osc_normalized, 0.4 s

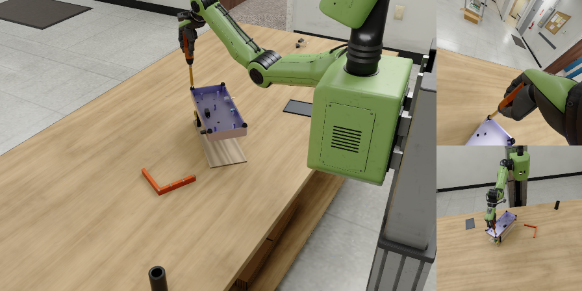R 691 -402 297, 3 3 -100, 80 -60 1, 20, tips 15 28 124, 24 62 125, 6 65 124, -10 43 56. Base. Camera -69 862 937, 38 -72 -58, -90 -44 -4

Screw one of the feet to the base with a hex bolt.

[0.004, -0.001, 0.005, 0.000, 0.000, 0.000, 0.90, 0.000, 0.000, 0.000, 0.000, 0.000, 0.000, 0.000, 0.000, 0.000, 0.000, 0.000, 0.000, 0.000, 0.000, 0.000]
